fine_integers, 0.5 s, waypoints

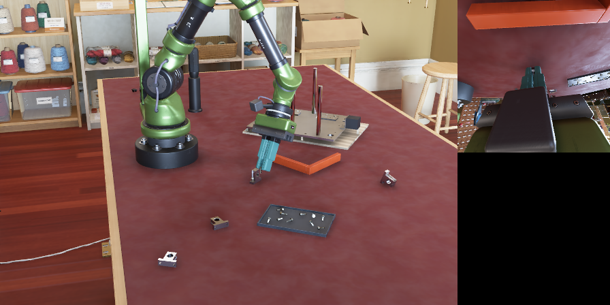R 219 -191 31, -36 -32 -88, 66 -75 0, 6. Camera -162 -1522 617, 20 91 -37, 98 -22 -1
21881,-19100,3102,26945,10222,-6908,602

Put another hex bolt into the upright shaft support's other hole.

21164,-19554,2502,26857,10386,-6888,370
